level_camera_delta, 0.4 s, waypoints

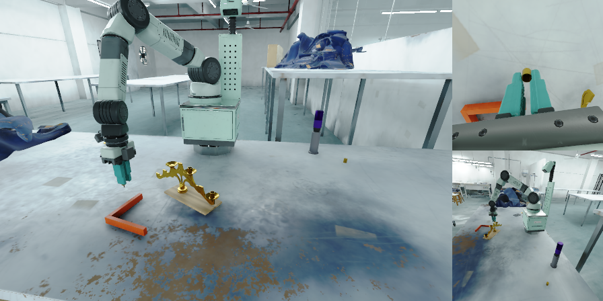R -340 351 641, 0 100 0, 31 0 95, 14. Camera 401, 0 36 93, 100 0 0

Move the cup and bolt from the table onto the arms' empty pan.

R579431556501521500497
